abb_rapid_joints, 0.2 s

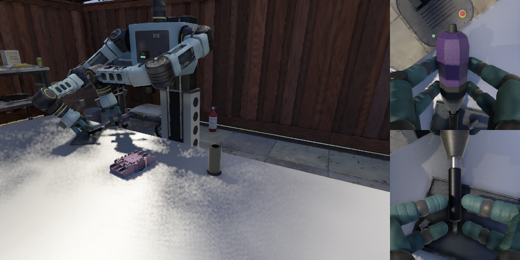R joints 42 30 -52 73 88 -102 -22, 399 -131 13, -54 39 -75, 58 82 0, 14, tips 19 -15 109, 19 15 109, -19 16 109, -19 -16 109. L joints 66 -1 -91 87 78 -98 -37, 310 -64 52, -21 16 -96, 59 81 0, 27, tips 19 19 130, 19 -24 131, -19 -23 131, -19 19 130. Torso joints 670. Base. Camera 998 734 375, -82 -47 -34, -50 87 1
T_ROB_R: MoveAbsJ [41.5,29.7,-52.5,73.0,87.6,-101.7,-21.5], vmax, fine, tool0;
T_ROB_R: g_MoveTo 13.6;
T_ROB_R: Set_thumb [18.6,-15.2,109.2];
T_ROB_R: Set_index [18.6,14.6,108.9];
T_ROB_R: Set_middle [-18.6,16.4,108.7];
T_ROB_R: Set_ring [-18.6,-16.4,108.5];
T_ROB_L: MoveAbsJ [65.7,-0.7,-90.6,87.0,77.8,-97.8,-37.1], vmax, fine, tool0;
T_ROB_L: g_MoveTo 26.8;
T_ROB_L: Set_thumb [18.7,19.3,129.7];
T_ROB_L: Set_index [18.6,-23.7,131.0];
T_ROB_L: Set_middle [-18.6,-23.3,130.9];
T_ROB_L: Set_ring [-18.6,19.4,130.1];
Set_torso [669.6];
Set_base [0.0,0.0,0.0];

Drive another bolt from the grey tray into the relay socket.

T_ROB_R: MoveAbsJ [42.8,30.1,-52.4,73.4,87.4,-102.9,-21.7], vmax, fine, tool0;
T_ROB_R: g_MoveTo 8.9;
T_ROB_R: Set_thumb [18.6,-11.2,109.2];
T_ROB_R: Set_index [18.6,11.6,108.9];
T_ROB_R: Set_middle [-18.6,15.4,110.7];
T_ROB_R: Set_ring [-18.6,-16.4,110.5];
T_ROB_L: MoveAbsJ [66.7,0.2,-90.5,89.4,79.5,-98.5,-35.1], vmax, fine, tool0;
T_ROB_L: g_MoveTo 12.2;
T_ROB_L: Set_thumb [18.6,-5.5,117.9];
T_ROB_L: Set_index [17.6,16.3,109.0];
T_ROB_L: Set_middle [-19.6,16.8,108.9];
T_ROB_L: Set_ring [-19.6,-18.2,107.3];
Set_base [0.1,0.1,0.0];
